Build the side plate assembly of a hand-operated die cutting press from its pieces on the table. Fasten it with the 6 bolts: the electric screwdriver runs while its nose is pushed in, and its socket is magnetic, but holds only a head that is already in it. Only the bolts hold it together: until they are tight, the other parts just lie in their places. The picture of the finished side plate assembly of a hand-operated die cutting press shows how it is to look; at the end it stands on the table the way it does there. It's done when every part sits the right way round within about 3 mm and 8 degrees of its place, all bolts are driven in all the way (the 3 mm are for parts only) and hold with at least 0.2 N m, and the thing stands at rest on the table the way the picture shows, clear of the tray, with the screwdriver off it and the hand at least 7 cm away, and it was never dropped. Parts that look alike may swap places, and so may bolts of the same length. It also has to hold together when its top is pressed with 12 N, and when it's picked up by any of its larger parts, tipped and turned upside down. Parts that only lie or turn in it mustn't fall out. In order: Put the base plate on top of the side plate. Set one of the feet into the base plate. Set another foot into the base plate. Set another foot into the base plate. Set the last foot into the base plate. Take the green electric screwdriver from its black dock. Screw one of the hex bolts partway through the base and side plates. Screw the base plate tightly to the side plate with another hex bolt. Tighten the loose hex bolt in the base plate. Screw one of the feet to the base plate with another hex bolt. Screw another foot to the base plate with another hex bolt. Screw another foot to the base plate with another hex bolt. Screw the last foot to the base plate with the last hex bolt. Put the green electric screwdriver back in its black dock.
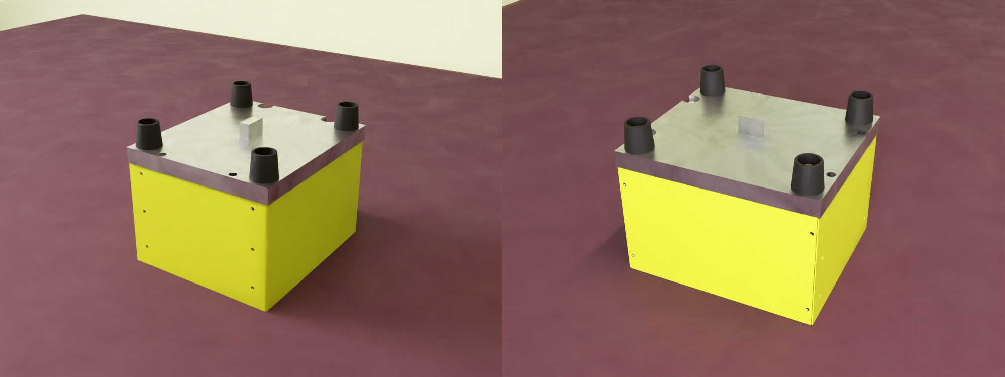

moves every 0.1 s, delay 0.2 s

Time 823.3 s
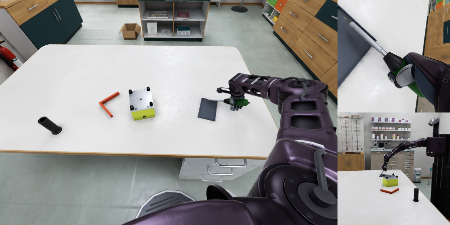C553 R588648366508590458548534581000t513535601i518538604m504531602r490538602l476540591e584564309 E482554

hold
hold
hold
hold
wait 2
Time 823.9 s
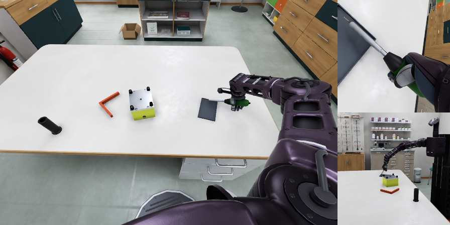C553 R588648366508590457548534581000t513535601i518538604m504531602r490538602l476540591e584564309 E482554

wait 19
Ri496471477
hold
hold
hold
hold
hold
hold
hold
R498497499500498500500
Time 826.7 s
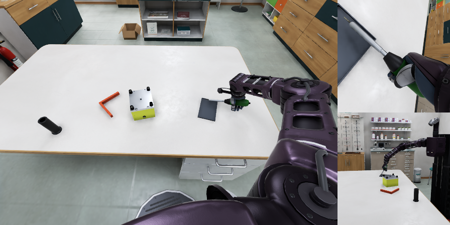C553 R588648366508590457548534581000t513535601i518537604m504531602r490538602l476540591e584564309 E482554

R495496499500496500500
R491494499500493499500e500494502
R488492500500491499500
R483489501500487498500
R479487501499483498500
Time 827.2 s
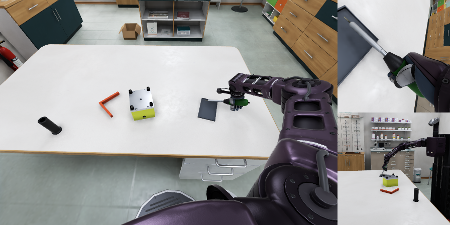C553 R586647366512590458543534584000t513535601i518537604m504531602r490538602l476540591e584562309 E482554

R475485500499479497500
R471484499499477497500
R469484499499476497500
R467484499500475497500
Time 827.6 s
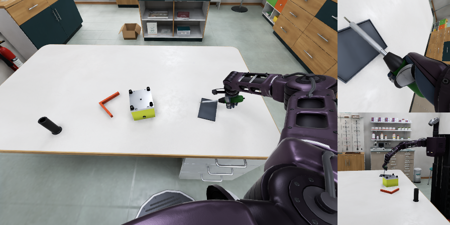C553 R578642367525589461522534592000t513535601i518537604m504531602r490538602l476540591e585559309 E482554

R467483498501475496500
R467483498501475496500l500497499
R467482498502475496500e498490503
R467482499503475497500
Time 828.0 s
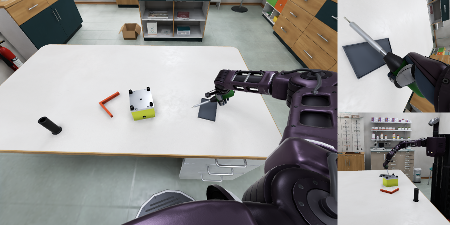C553 R565636367542587473491533594000t513535601i518537604m504531602r490538602l476540591e585557310 E482554

R466481499504475497500
R465481499504476496500
R465481498505476496500
R466481498507476496500
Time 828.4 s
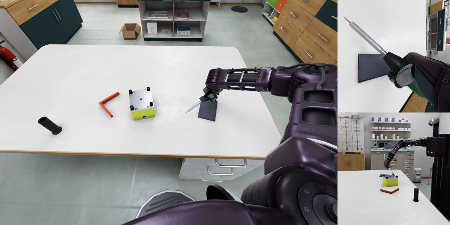C553 R553629368553585494460531587000t513535601i517537604m504531602r490538602l476540591e583553311 E482554

R466481498508477496500
R465480499509477496500e494493505
R463479499510477496500
R463479498511478496500
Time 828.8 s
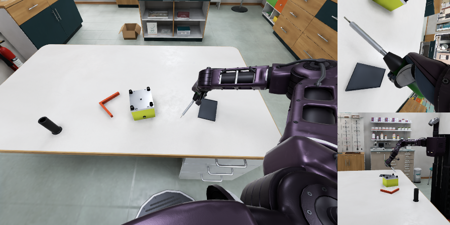C553 R539622369556580520436526572000t512535601i517537604m504531602r490538602l476540591e581551313 E482554

R463479498512479496500
R463480498514479496500
R461481499515481495500
R459481499516482495500e483499510
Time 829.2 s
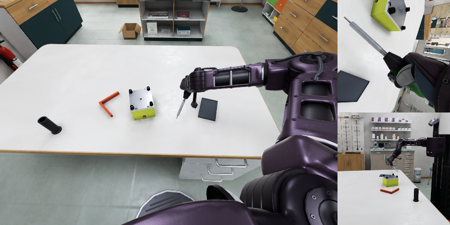C553 R524613370550571549418521553000t512535601i517537604m504531602r490538602l476540591e578549315 E482554

R457479499518484496500
R457477498519485496500
R458477498519487496500
R458477498520489496500e472501512
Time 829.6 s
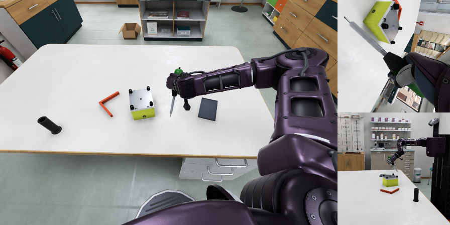C553 R507604371539553575408516536000t512535601i517537603m504531602r490538602l476540591e570550319 E482554

R460479498519492497500
R463481498518494497500
R468484499516496497500
R474487499513498498500
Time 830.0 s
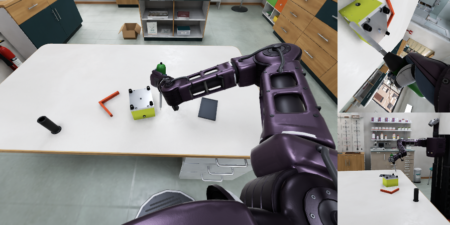C553 R491594371530528591405513527000t512535601i517537603m504531602r490538602l476540591e559550324 E482554

R481490500509499499500
R487492499506499499500l499498499
R493495499504500499500
hold
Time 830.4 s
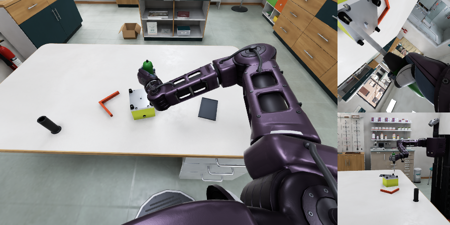C553 R481589372528512595404511527000t512535601i517537603m504531602r490538602l476540591e551552326 E482554

R499498499500500500500i496471478
hold
hold
R499499498
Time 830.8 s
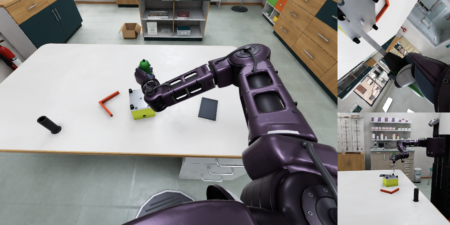C553 R480588372528509596404511527000t513535601i518538604m504531602r490538602l476540590e550552326 E482554

hold
hold
hold
R500499498499500500500
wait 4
Rl498498500
R499499499
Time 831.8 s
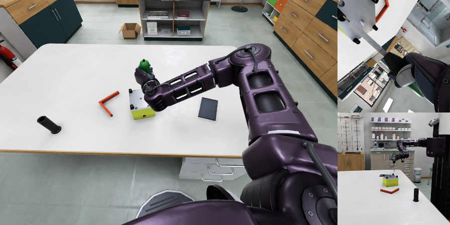C553 R480588371528510596404511527000t513535601i518538604m504531602r490538602l476540590e550552326 E482554

R499499501
R499500502
R499501503
R500504503
R500506502l500496499
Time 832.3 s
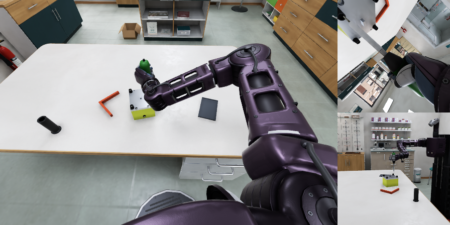C553 R480589372528510596404511527000t513535601i518538604m504531602r490538602l475541591e550552326 E482554

R499506500
R499504499
R499503499
hold
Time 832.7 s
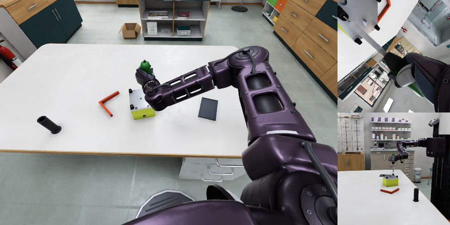C553 R480591374528510596404511527000t513535601i518538604m504531602r490538602l476540591e550554326 E482554

hold
hold
hold
hold
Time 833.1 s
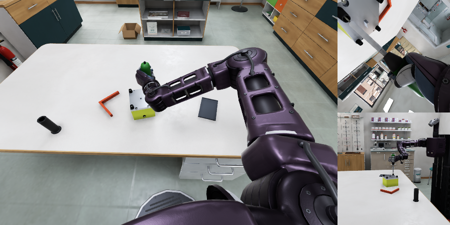C553 R480592374528510596404511527000t513535601i518538604m504531602r490538602l476540591e549554326 E482554

hold
hold
hold
R500499498
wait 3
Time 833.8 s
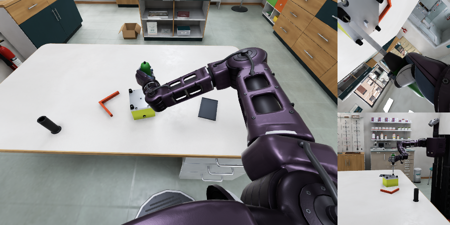C553 R480592374528510596404511527000t513535601i518538604m504531602r490538602l476540591e550554326 E482554

hold
R500500499
hold
R500501499
R499501498l500497499
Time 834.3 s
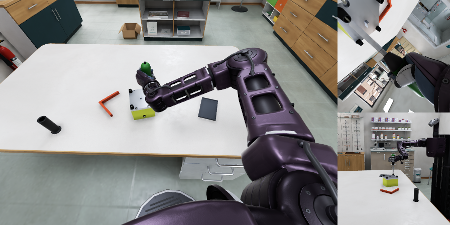C553 R480592374528510596404511527000t513535601i518538604m504531602r490538602l476540591e550554326 E482554

hold
R499502499500500500500
R499503499
R499504499
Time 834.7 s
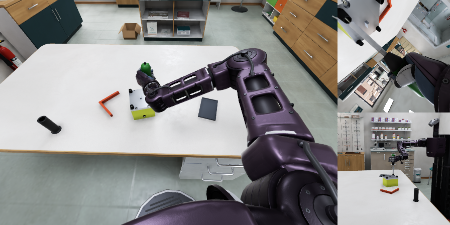C553 R480593374528510596404511527000t513535601i518538604m504531602r490538602l476540591e550555327 E482554

R499504499
R499504499
R499501500
hold
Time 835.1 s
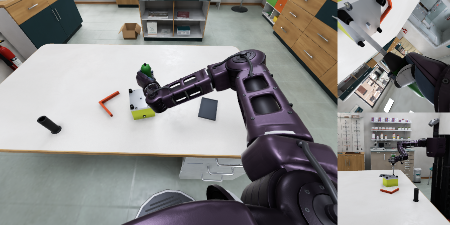C553 R480594374528510596404511527000t513535601i518538604m504531602r490538602l476540591e549556326 E482554

hold
hold
hold
hold
hold
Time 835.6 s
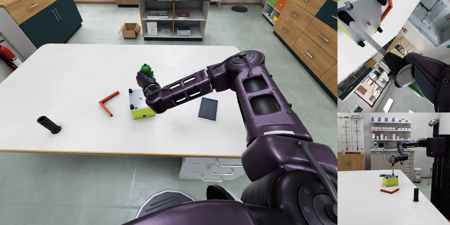C553 R480595374528510596404511527000t513535601i518538604m504531602r490538602l476540591e549556326 E482554

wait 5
R500499498
hold
R500500497
hold
R500501498
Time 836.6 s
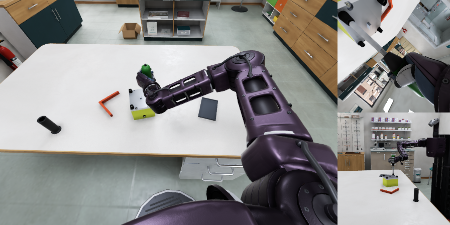C553 R480595374528510596404511527000t513535601i518537604m504531602r490538602l476540591e549556326 E482554

R500501499
R499502499
R499499498
hold
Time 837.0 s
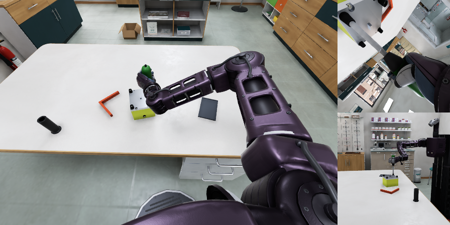C553 R480595374528510596404511527000t513535601i518537604m504531602r490538602l476540591e549557326 E482554

hold
hold
hold
hold
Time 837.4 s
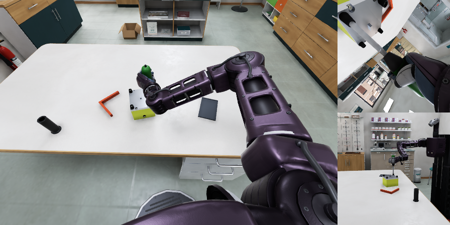C553 R480595373528510596404511527000t513535601i518537604m504531602r490538602l476540591e549556326 E482554

R499498499
hold
hold
hold
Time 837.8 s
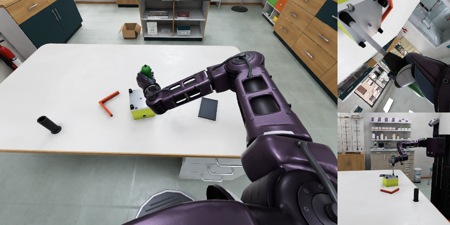C553 R480595373528510596404511527000t513535601i518537604m504531602r490538602l476540591e549556326 E482554

hold
hold
R500499498
R501500498
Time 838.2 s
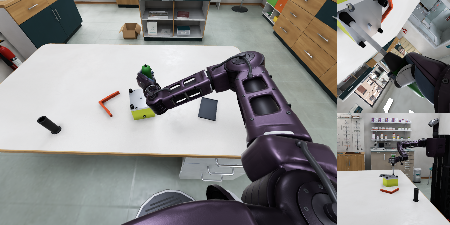C553 R480595374528510596404511527000t513535601i518537604m504531602r490538602l476540591e549556326 E482554

R502500498
R502499497
hold
R499499498
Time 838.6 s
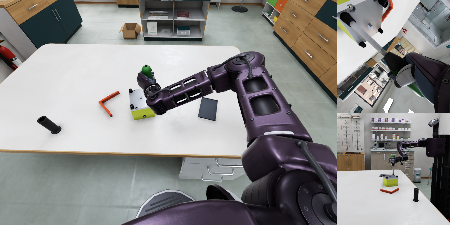C553 R481595373528510596404511527000t513535601i518537604m504531602r490538602l476540591e550557326 E482554

R497499499
R496499499
R496499499
R496499499
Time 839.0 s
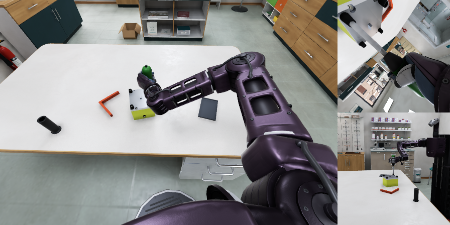C553 R480595373528510596404511527000t512535601i518537604m504531602r490538602l476540591e549557326 E482554

R496499499
R499499499
R501499499
R503499499
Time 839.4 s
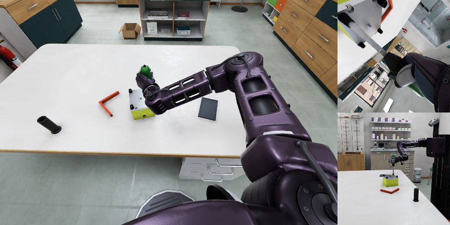C553 R479595373528510596404512527000t512535601i517537603m504531602r490538602l476540591e549557326 E482554

R503498499
R503498499
R503498499
R500499499
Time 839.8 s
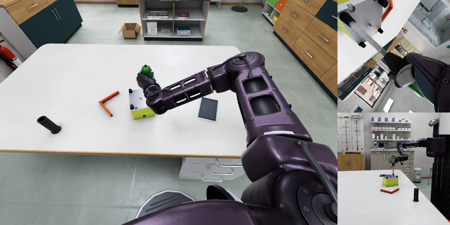C553 R481595373528510596404511526000t512535601i518537604m504531602r490538602l476540591e550557326 E482554

R498499499
R496498499
R496498499
R496498499
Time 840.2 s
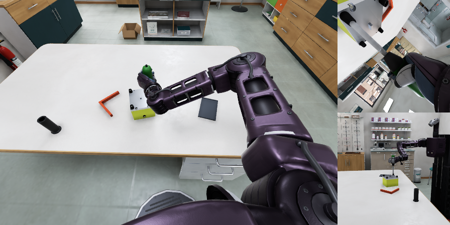C553 R481595374528510596404511527000t512535601i518537604m504531602r490538602l476540591e550557326 E482554

R497498499i496471478
R499498498
R501498498
R501499498
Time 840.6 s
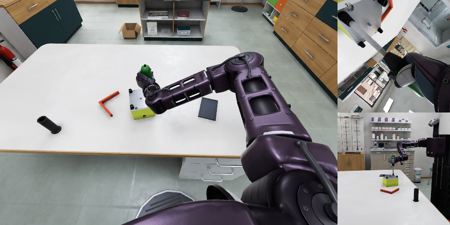C553 R480595374528510596404511527000t513535601i518538604m504531602r490538602l476540591e549557326 E482554

hold
R500499498
hold
hold
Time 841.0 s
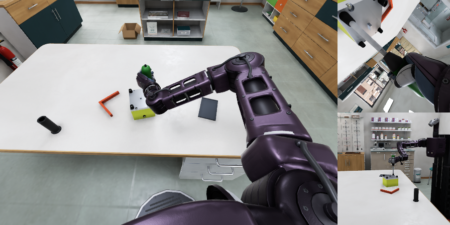C553 R480595374528510596404511527000t513535601i518538604m504531602r490538602l476540591e550557326 E482554

hold
hold
hold
hold
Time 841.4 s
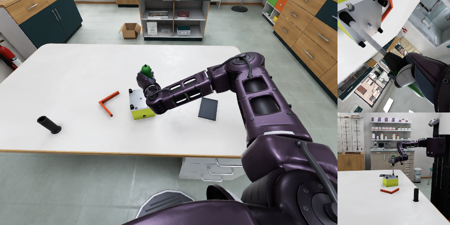C553 R480595374528510596404511527000t513535601i518538604m504531602r490538602l476540591e550557326 E482554

hold
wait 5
R499498498
hold
R499497498500500500500
